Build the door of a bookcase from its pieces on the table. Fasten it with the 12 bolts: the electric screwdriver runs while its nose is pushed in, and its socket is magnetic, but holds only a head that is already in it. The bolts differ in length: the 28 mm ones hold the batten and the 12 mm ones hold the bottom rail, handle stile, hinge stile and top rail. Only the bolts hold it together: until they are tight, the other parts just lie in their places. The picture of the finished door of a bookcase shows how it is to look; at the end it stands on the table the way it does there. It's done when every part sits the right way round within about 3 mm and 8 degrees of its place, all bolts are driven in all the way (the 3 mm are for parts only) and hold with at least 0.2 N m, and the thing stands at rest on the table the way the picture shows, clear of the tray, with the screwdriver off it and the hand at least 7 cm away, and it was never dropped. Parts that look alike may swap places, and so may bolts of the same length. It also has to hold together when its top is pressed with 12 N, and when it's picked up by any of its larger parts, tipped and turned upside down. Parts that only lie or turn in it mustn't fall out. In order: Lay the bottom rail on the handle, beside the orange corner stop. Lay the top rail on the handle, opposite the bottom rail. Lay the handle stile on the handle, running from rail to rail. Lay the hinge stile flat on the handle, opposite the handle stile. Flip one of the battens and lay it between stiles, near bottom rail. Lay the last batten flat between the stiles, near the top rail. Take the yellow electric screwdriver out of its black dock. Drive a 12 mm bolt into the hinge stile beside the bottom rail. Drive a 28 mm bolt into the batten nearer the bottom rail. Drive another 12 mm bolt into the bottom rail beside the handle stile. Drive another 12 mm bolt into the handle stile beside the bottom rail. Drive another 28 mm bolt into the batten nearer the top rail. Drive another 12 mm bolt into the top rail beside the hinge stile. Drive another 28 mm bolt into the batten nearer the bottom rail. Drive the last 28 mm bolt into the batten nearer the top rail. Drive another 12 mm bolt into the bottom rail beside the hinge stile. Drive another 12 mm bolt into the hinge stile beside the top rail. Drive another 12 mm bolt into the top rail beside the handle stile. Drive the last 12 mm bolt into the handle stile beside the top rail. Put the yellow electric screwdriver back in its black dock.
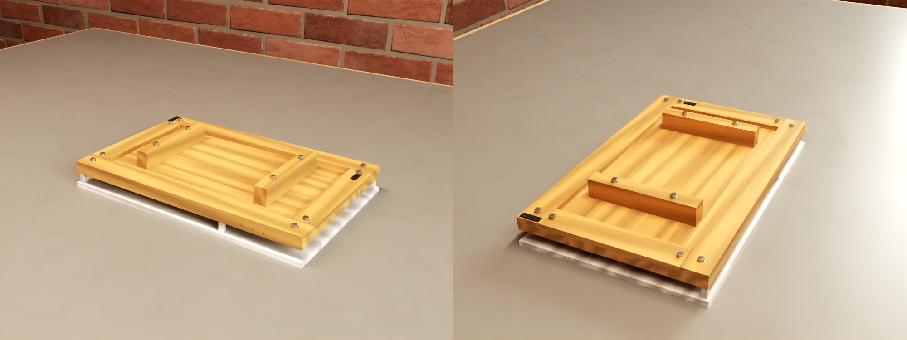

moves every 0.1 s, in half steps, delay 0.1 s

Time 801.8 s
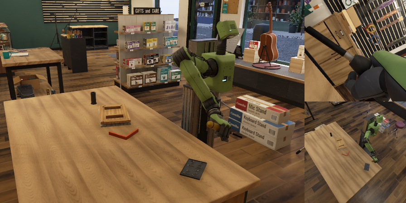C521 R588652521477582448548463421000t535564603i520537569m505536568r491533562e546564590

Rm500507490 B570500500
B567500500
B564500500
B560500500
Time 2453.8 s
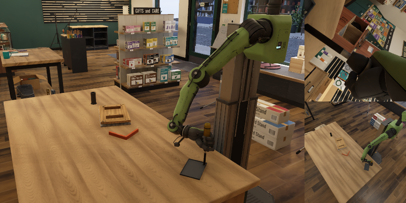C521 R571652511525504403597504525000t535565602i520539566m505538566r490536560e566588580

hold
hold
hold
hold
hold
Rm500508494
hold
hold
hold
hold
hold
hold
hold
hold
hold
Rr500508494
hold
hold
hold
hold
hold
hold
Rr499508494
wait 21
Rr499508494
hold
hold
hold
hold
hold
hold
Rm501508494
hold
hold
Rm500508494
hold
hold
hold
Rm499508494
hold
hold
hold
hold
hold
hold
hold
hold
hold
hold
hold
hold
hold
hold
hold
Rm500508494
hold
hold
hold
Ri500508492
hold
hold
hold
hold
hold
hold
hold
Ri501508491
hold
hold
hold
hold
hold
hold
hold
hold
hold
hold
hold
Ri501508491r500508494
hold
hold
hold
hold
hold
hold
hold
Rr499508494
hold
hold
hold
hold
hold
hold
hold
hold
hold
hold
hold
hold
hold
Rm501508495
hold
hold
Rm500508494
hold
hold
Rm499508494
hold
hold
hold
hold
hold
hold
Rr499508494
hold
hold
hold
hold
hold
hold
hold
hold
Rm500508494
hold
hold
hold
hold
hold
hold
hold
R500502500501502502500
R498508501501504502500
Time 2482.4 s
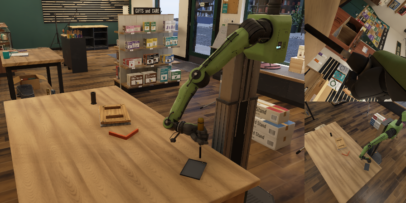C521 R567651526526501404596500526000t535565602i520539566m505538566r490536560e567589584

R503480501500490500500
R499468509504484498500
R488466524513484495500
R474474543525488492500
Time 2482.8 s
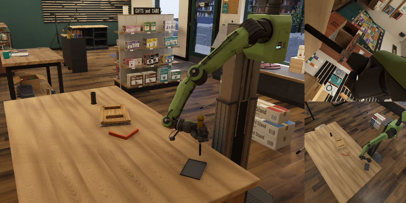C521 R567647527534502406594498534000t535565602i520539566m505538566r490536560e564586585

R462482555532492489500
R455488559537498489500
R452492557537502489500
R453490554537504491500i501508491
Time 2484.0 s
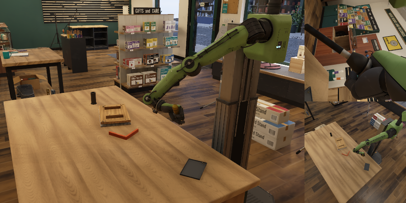C521 R541644559530561427593464508000t535565602i520539566m505538566r490536559e557576591

R463494548535516496500
R465494547535518496500
R467492546533518497500r500508494
R467490546533520497500
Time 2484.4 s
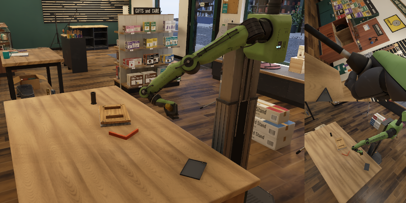C521 R533644569524578442592462488000t535565602i520539566m505538566r490536559e556574594

R469492545533520497500
R471492546532522498500i501508491
R471492546532522498500
R473490544532522498500
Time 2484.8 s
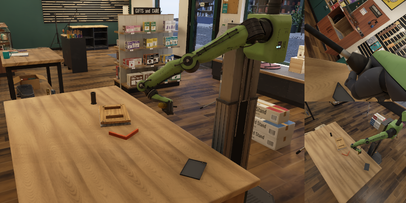C521 R527643580518589458587465465000t535565602i520539566m505538566r491536559e555572596

R472490542530524499500
R471490544528524499500
R473492544529526501500
R473490544529526501500
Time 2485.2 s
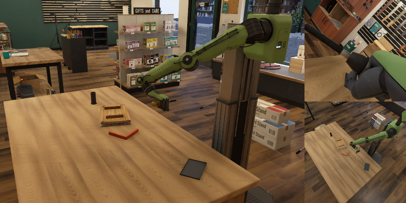C521 R521641589514596475579474445000t535565602i520539566m505538566r491536559e555571598

R473492544529526501500
R472492542529526501500
R474492541527528502500
R474492541525530503500
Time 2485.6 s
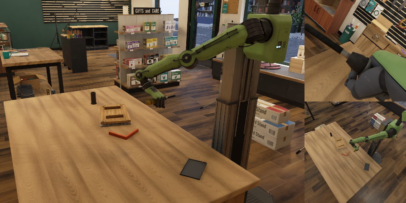C521 R515640599510599493566487426000t535565602i520539566m505538566r491536559e554569601

R474494541523530504500i501508492
R474494541524530505500r499508495
R472492542524530505500
R474492541524530505500
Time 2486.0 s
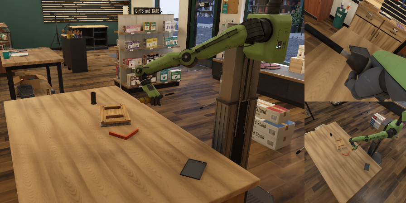C521 R509639608508599508549503413000t535565602i520539566m505538566r490536560e554568604

R474492541522530506500
R475492538520530507500
R474492537518530508500i501508491
R477492533516526507500
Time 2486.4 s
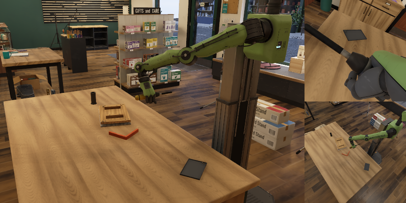C521 R504638617508597521528518406000t535565602i520539566m505538566r490536560e554565607

R484494528511520506500r499508494
R491496519508514503500
R495496509
hold
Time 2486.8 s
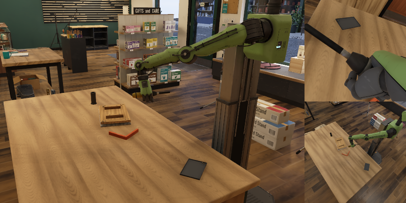C521 R501637622509596528514526405000t535565602i520539566m505538566r490536560e554564609

hold
R500498500
Rr500507493
hold
B502500500
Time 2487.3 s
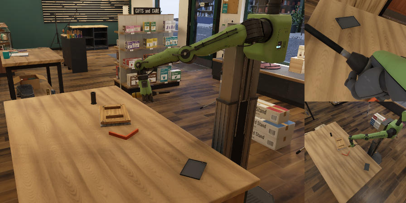C521 R501637622508596528514527405000t535565602i520539566m505538566r490536560e554564609

B510500500
B521500500
B533500500
B543500500
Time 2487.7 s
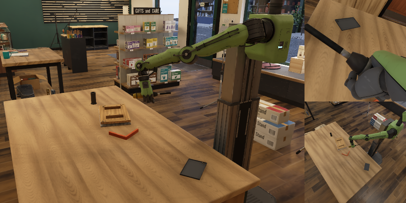C521 R503637618509596527514526405000t535565602i520539566m505538566r491536559e556564606

B552500501
Rr499508494 B559500501
B564500500
B568500500
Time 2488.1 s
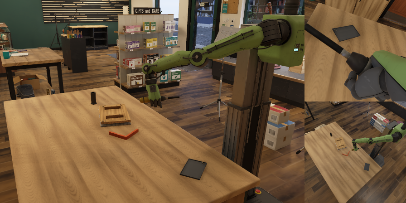C521 R514637597508596528515526405000t535565602i520539566m505538566r490536559e565564588

B570500500
B569500501
B567500500
B563500500
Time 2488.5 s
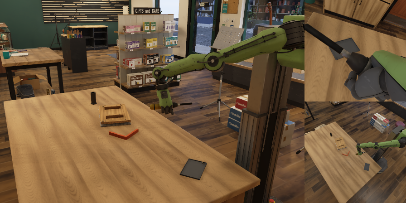C521 R528637572508596528515527405000t535565602i520539566m505538566r490536560e579564563

B557500500
R499498503498500501500 B550500501
B540500500
B530500500
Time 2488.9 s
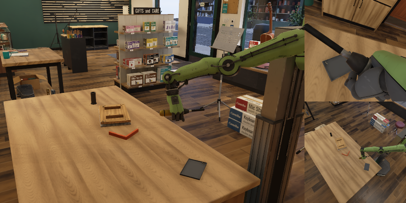C521 R539637551508596528515527405000t535565602i520539566m505538566r490536560e591564541

B518500500
hold
hold
hold
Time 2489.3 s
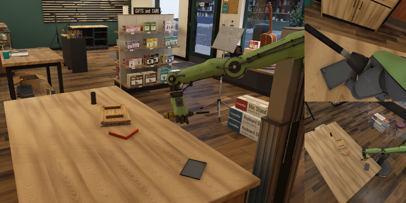C521 R542637546508596528515527405000t535565602i520539566m505538566r490536560e595564533

Ri501507490
hold
hold
hold
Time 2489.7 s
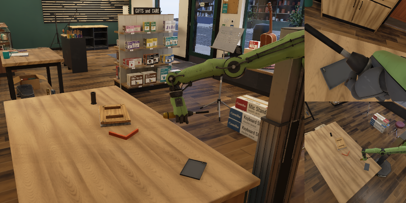C521 R542637546508596528515526405000t535565602i520539566m505538566r490536559e595564534

hold
hold
Ri500508491
hold
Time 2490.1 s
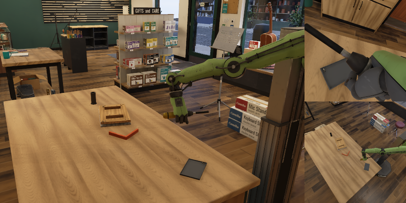C521 R542637547508596528515526405000t535565602i520539566m505538566r490536559e595564534

hold
R501500502
R497514503502506504500
R492532507506512508500
